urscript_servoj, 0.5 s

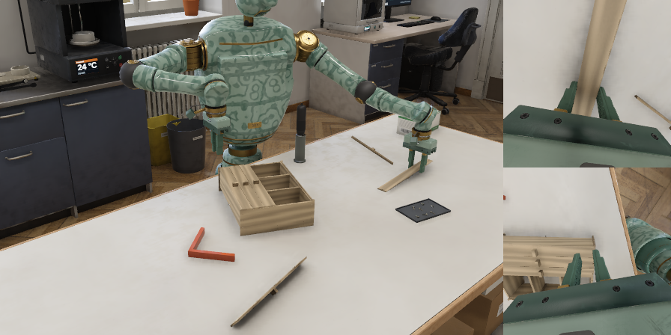R joints 100 54 -95 111 121 -103 -10, 470 -249 167, 0 1 -100, -99 -17 0, 22. L joints 54 38 -21 51 79 -113 -39, 558 494 21, 0 0 -100, -92 -40 0, 36. Torso joints 281. Base. Camera 2042 -697 834, -86 31 -41, 34 94 0
servoj([1.7432, 0.9364, -1.6525, 1.9357, 2.1051, -1.8004, -0.1817]) # right
rq_move(204) # right
servoj([0.9507, 0.6699, -0.3695, 0.8912, 1.3783, -1.9678, -0.6857]) # left
rq_move(171) # left
set_torso([0.281])
set_base([0.000, 0.000, 0.0000])

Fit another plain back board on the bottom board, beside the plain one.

servoj([1.7213, 0.9321, -1.6080, 1.8940, 2.2185, -1.7408, -0.2261]) # right
rq_move(193) # right
servoj([0.9451, 0.7032, -0.3419, 0.9995, 1.4711, -2.0920, -0.5827]) # left
rq_move(254) # left
